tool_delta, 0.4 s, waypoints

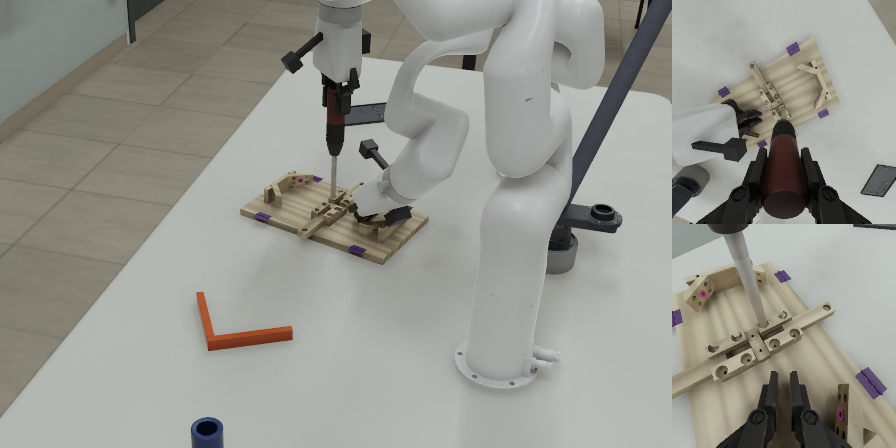R 91 854 1489, -35 71 61, 87 0 49, 11. L 27 656 1549, 0 100 1, -50 -1 87, 34. Camera 896, 2 51 86, 100 -4 0

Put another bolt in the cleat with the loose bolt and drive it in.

R498502505500500500499 L500501499500500500466
